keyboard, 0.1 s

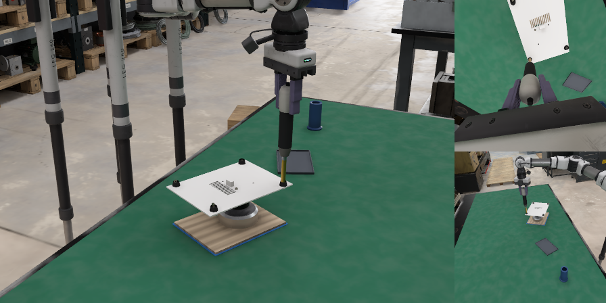R 120 390 1121, 0 100 0, -54 0 84, 35. Base. Camera 670, 0 40 92, 100 1 0

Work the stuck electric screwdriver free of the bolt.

> r5 x10
